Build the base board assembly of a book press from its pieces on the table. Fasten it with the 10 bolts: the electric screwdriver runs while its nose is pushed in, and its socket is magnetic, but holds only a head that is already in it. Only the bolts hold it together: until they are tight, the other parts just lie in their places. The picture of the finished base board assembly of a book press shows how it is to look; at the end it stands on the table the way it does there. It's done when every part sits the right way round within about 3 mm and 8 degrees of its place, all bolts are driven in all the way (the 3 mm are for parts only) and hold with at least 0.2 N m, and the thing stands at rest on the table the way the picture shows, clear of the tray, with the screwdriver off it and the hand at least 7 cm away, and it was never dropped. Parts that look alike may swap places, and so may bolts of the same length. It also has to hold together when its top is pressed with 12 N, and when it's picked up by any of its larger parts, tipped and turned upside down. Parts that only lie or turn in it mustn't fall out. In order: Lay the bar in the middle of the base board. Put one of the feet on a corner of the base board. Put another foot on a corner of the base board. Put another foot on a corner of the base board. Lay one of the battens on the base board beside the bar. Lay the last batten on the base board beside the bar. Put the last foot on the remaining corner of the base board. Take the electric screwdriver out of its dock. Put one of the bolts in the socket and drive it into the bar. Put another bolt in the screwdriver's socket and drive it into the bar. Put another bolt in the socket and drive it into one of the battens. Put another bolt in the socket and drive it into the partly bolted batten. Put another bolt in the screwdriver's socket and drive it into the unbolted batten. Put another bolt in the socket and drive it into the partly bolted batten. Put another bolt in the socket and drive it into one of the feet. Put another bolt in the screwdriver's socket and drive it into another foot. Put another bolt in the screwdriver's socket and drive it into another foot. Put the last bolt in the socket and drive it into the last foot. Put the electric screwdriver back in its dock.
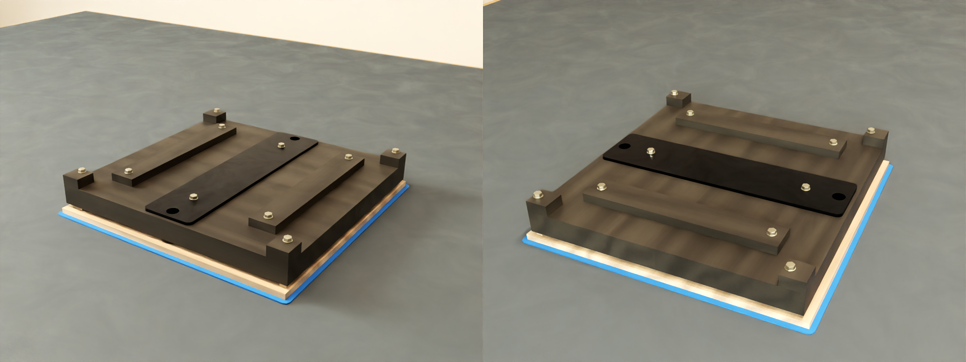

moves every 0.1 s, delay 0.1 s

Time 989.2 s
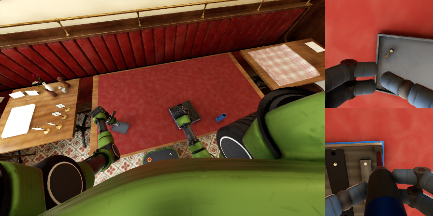C564 R543709322498600498413497451018t500484626i512522630m488515629e565654236 L393736322475597508593526474003t500511630i512491631m488491631e434652253

hold
hold
hold
R502510498
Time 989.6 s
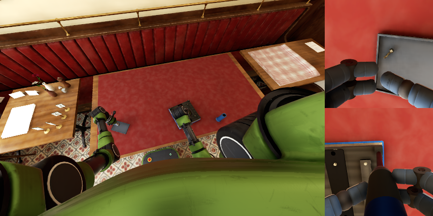C564 R543709322498600498413497451018t500484626i512522630m488515629e565654236 L393736322475597507593526474003t500511630i512491631m488491631e434652253

hold
hold
hold
hold
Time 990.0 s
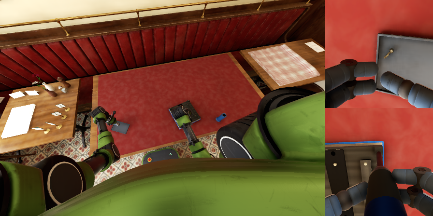C564 R544709322498600498413497451018t500484626i512522630m488515629e565654236 L393736322475597508593526474003t500511630i512491631m488491631e434652253

hold
hold
R501510498
hold
